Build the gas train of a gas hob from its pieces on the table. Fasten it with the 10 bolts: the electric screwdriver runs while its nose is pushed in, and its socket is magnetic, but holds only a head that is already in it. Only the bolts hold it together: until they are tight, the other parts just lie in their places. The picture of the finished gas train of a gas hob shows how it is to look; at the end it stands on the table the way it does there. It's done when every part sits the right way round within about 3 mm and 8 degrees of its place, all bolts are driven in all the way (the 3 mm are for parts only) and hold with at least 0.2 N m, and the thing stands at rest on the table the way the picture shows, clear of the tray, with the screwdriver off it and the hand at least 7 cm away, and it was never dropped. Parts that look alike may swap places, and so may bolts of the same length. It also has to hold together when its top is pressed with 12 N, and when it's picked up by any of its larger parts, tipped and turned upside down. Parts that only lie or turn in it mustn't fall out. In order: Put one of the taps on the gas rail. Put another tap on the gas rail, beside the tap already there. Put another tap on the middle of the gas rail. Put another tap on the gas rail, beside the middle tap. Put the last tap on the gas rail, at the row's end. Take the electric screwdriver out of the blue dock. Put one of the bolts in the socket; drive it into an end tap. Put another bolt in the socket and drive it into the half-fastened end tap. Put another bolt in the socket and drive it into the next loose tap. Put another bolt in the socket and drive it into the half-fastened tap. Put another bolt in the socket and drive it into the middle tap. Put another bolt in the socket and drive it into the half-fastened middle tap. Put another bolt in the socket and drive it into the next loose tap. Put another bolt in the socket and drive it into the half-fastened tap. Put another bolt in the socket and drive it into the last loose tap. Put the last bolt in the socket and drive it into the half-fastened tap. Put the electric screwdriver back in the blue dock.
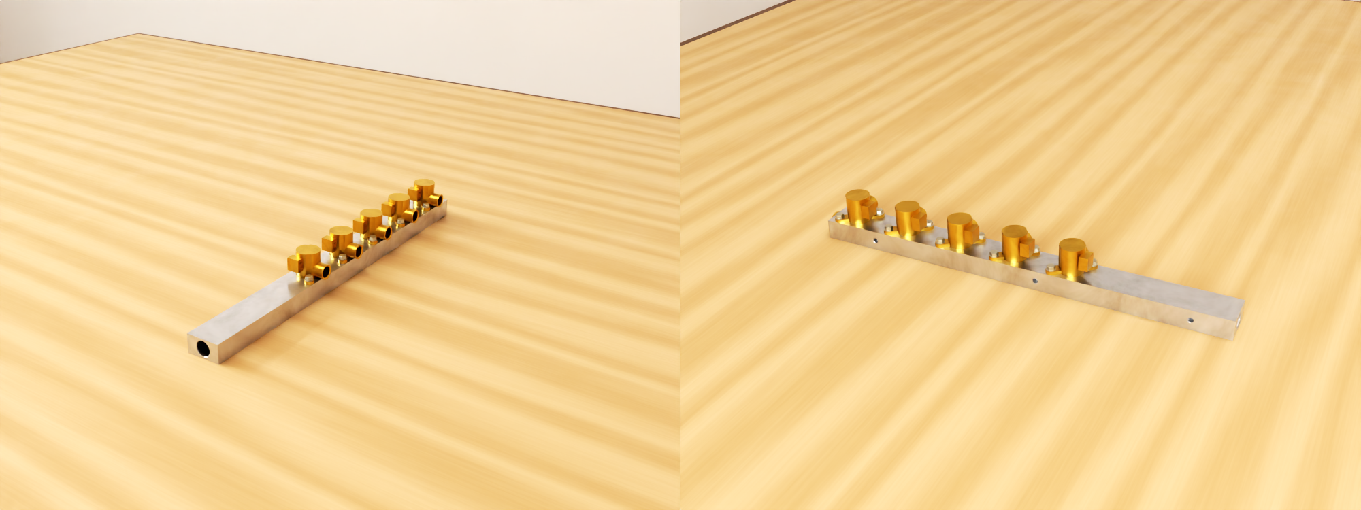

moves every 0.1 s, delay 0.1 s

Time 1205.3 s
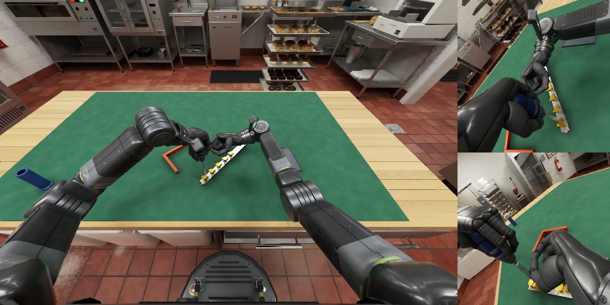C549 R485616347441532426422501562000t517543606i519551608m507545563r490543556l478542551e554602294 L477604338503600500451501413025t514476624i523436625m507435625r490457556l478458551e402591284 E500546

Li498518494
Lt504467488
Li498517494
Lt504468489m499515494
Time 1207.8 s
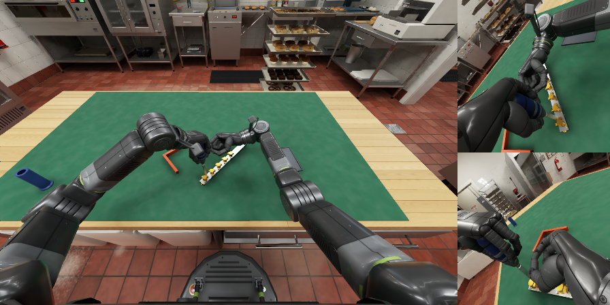C549 R485616347441532426422501562000t517543606i519551608m507545563r490543556l478542551e554602294 L477607338503600500451502413025t515475624i525436626m507435625r490457556l478458551e401592283 E500546

L502504498t504467488
hold
hold
hold
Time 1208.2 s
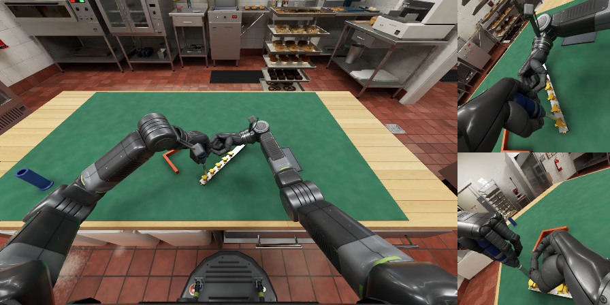C549 R485616347441532426422501562000t517543606i519551608m507545563r490543556l478542551e554602294 L477607338503600500451502413025t515475624i524436626m506435625r490457556l478458551e401593283 E500546

hold
hold
hold
hold
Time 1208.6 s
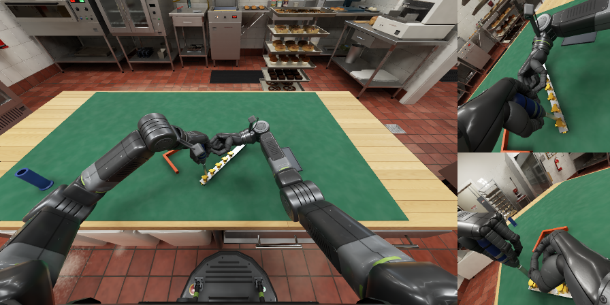C549 R485616347441532426422501562000t517543606i519551608m507545563r490543556l478542551e554602294 L477607338503600500451502413025t515475624i524436626m506436625r490457556l478458551e401593283 E500546

Le506511496
hold
hold
hold
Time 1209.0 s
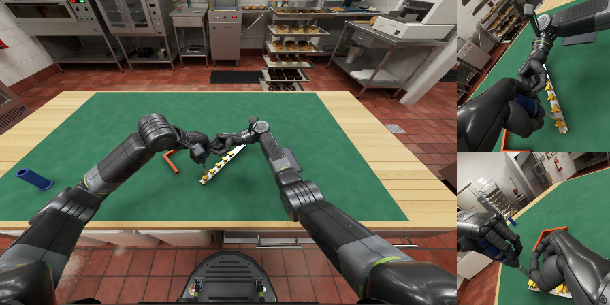C549 R485616347441532426422501562000t517543606i519551608m507545563r490543556l478542551e554602294 L477608338503600500451502413025t515475624i524436626m506436625r490457556l478458551e403595282 E500546

hold
hold
hold
hold
